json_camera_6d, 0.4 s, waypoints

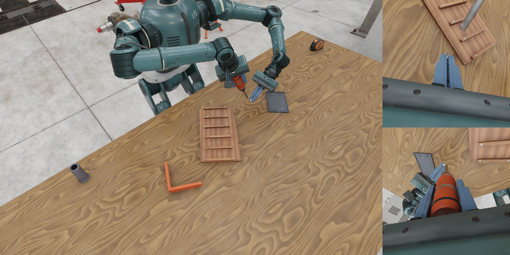R 189 -181 915, 43 33 84, -89 29 35, 36. L 286 -134 1081, -55 81 21, -73 -59 35, 2. Base. Camera 851, -7 -64 -76
{"right": {"position": [0.189, -0.181, 0.915], "rotation": [0.129, 0.900, -0.416, -0.893, 0.288, 0.346], "gripper": 0.036}, "left": {"position": [0.286, -0.134, 1.081], "rotation": [-0.408, -0.039, -0.912, -0.726, -0.591, 0.351], "gripper": 0.002}, "base": [0.000, 0.000, 0.000]}

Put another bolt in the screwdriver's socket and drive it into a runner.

{"right": {"position": [0.188, -0.181, 0.914], "rotation": [0.130, 0.900, -0.415, -0.892, 0.289, 0.348], "gripper": 0.000}, "left": {"position": [0.272, -0.133, 1.075], "rotation": [-0.519, -0.222, -0.826, -0.617, -0.571, 0.541], "gripper": 0.000}, "base": [0.000, 0.000, 0.000]}
